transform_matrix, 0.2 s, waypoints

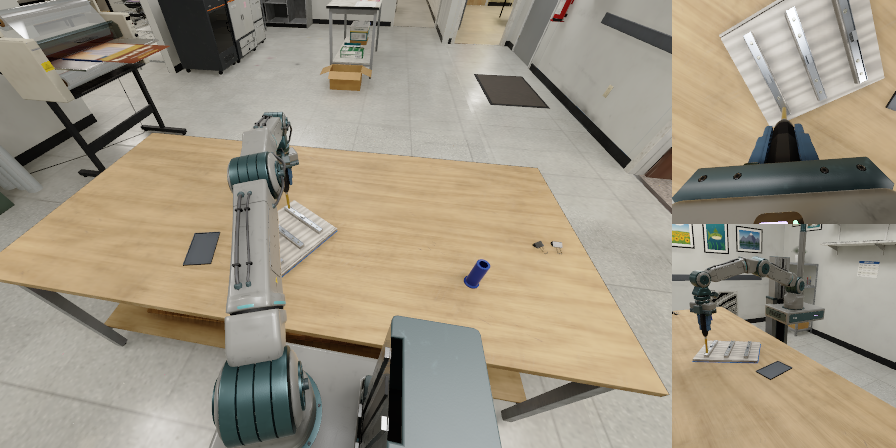R 261 -678 163, -1 2 -100, 79 61 0, 29. Base. Head -80 47. Camera -62 71 785, 12 -67 -73, -98 -17 0
matrix: -0.614 0.789 -0.009 0.261 0.789 0.614 0.018 -0.678 0.019 0.004 -1.000 0.163; gripper: 0.029
base: 0.000 0.000 0.000
head: -1.395 0.816

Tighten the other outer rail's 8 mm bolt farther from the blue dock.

matrix: -0.612 0.791 -0.010 0.262 0.791 0.612 0.022 -0.678 0.023 0.005 -1.000 0.165; gripper: 0.019
head: -1.389 0.816
